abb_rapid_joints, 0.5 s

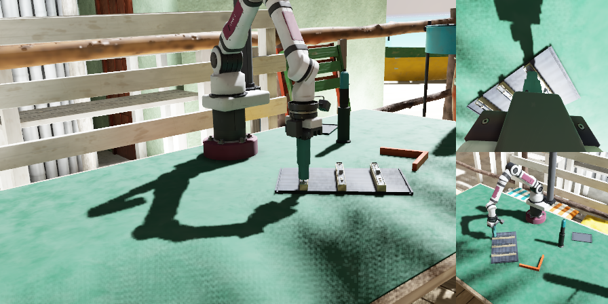R joints 12 41 103 -10 41 66, 400 -83 41, 0 0 -100, -100 -4 0, 0. Camera 1165 -850 396, -78 56 -26, 60 80 -5
MoveAbsJ [11.8,41.4,103.2,-10.5,40.7,65.8], vmax, fine, tool0;
g_MoveTo 0.0;

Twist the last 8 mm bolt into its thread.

MoveAbsJ [12.0,41.6,103.1,-9.7,40.7,126.5], vmax, fine, tool0;
